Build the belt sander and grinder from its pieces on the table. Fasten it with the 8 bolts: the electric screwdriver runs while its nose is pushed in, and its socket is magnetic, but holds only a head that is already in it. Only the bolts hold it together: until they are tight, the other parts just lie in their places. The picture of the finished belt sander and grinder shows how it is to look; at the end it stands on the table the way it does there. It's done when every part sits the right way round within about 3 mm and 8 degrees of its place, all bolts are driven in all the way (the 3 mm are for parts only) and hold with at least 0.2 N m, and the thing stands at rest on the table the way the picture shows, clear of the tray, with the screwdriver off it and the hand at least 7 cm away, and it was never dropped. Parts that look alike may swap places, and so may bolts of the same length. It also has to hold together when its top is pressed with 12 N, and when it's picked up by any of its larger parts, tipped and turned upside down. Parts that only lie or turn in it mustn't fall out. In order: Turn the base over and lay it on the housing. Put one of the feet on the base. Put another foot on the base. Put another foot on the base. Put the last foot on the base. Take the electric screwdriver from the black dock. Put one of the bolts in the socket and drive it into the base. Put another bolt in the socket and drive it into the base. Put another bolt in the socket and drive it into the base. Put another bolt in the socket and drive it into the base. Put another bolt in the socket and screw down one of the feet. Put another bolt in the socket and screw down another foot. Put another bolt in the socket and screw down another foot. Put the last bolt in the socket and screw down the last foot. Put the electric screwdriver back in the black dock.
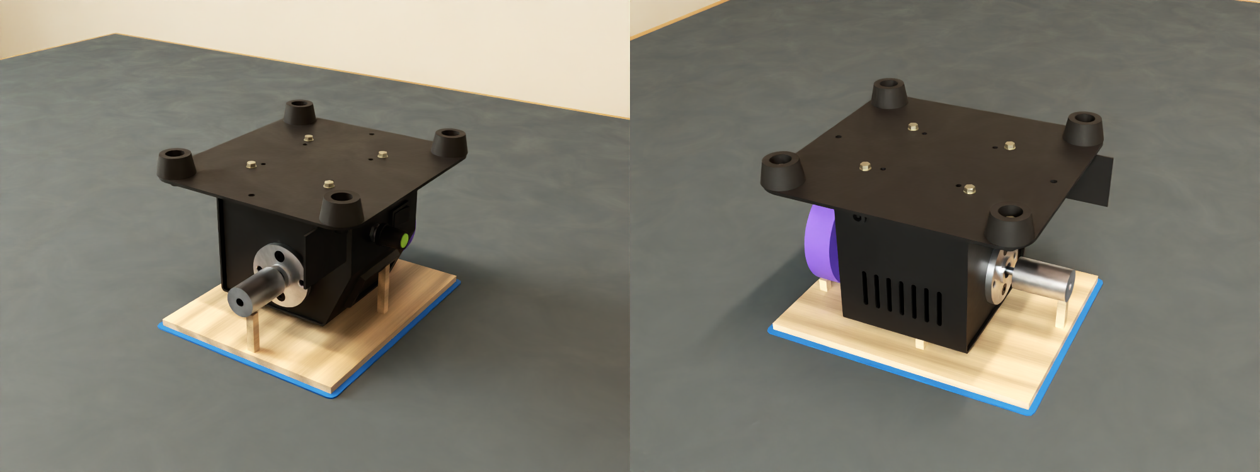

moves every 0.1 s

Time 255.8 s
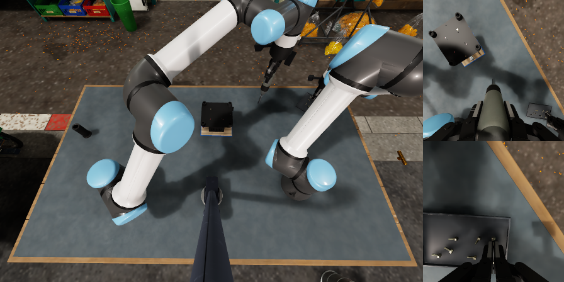C565 R660704425500600499561501579002 L561628388499600501554500584035

hold
R500500500
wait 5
R500499500
hold
hold
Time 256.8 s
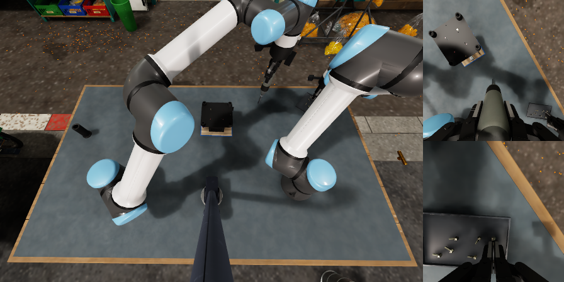C565 R660704425500600499561501579002 L561628388499600501554500584035

R500500500500500500514
R500500500500500500503
R500498500
R500495499
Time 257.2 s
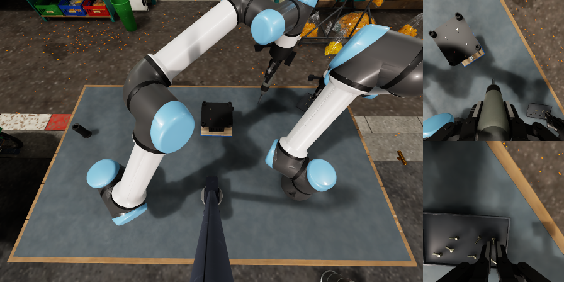C565 R660703425500600499561501579008 L561628388499600501554500584035

R501491499
R500489500
R499489501
hold
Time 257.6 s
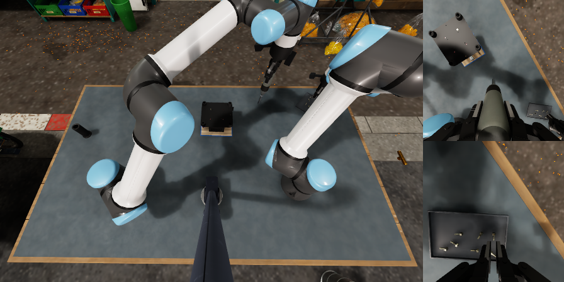C565 R660700425500600499561500579008 L561628388499600500554500584035

hold
hold
hold
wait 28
R500501500
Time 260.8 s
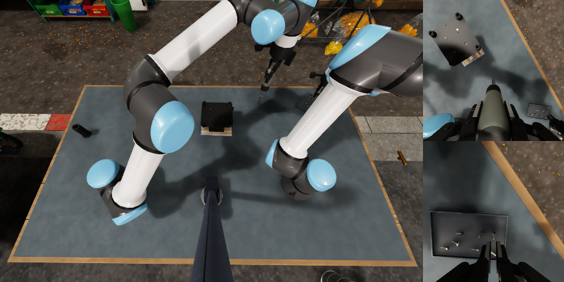C565 R659699425500600499561501579008 L561628388499600501554500584035

R500503500500499500500
R500505501500498500500
R500505501
R500505500500499500500
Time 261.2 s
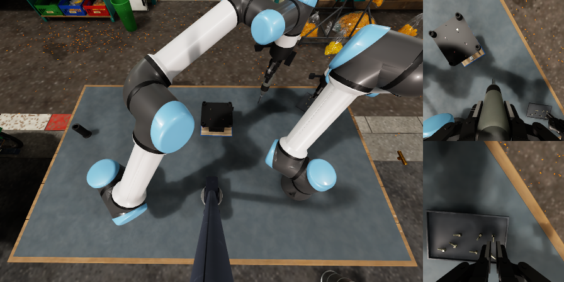C565 R659701425500600499560501580008 L561628388499600501554500584035

R501504500500498500500
R501504500
R500504500
R500504500
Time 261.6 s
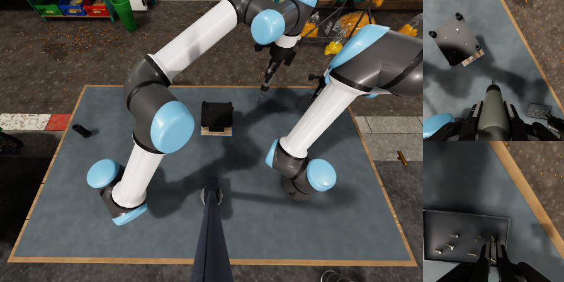C565 R660702425500600499558501581008 L561628388499600501554500584035

R500503500
hold
R500501500
hold
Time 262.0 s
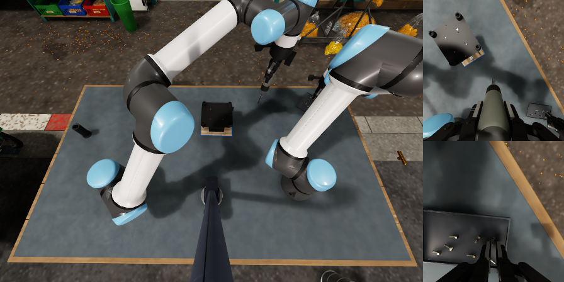C565 R660703425500600499558501581008 L561628388499600501554500584035

R500501499
R500501499
hold
R500501500
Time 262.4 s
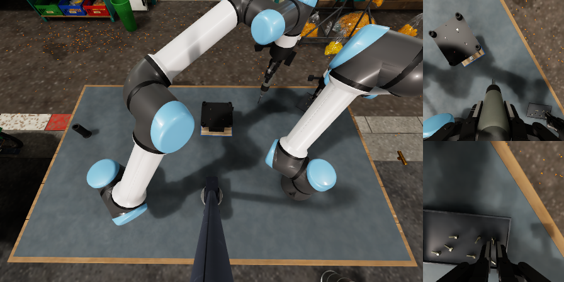C565 R660704425500600499558501581008 L561628388499600501554500584035

R501501500
R500502500
hold
R500500500
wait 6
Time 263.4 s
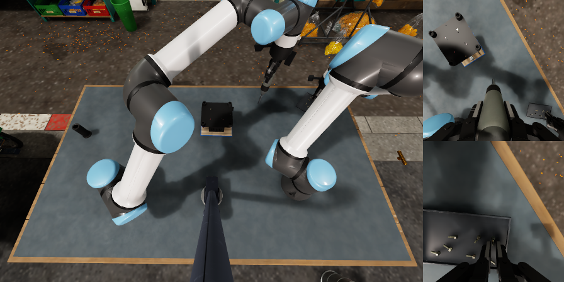C565 R660704425500600499558501581008 L561628388499600501554500584035

R500500500500500500492
hold
hold
hold
hold
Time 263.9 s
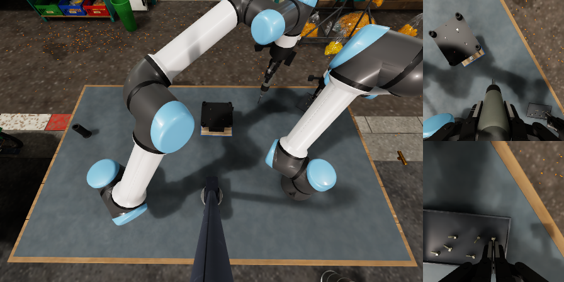C565 R660704425500600499558501581001 L561628388499600501554500584035

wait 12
R499495500
R499487499 L500500500
R492481497500498503500 L499500500
R482480494499495507500 L499500500
